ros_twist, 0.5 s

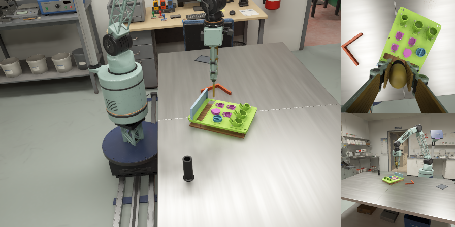R -56 -709 1011, -1 0 -100, -93 -36 1, 34. Base. Camera -1257 -1310 1708, 66 49 -57, 55 -83 -9

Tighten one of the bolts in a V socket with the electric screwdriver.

twist: {linear: {x: 0.020, y: 0.003, z: -0.021}, angular: {x: 0.00, y: 0.00, z: -0.03}}
gripper: {position: 0.025}
cmd_vel: {linear: {x: 0.000, y: 0.000}, angular: {z: 0.000}}
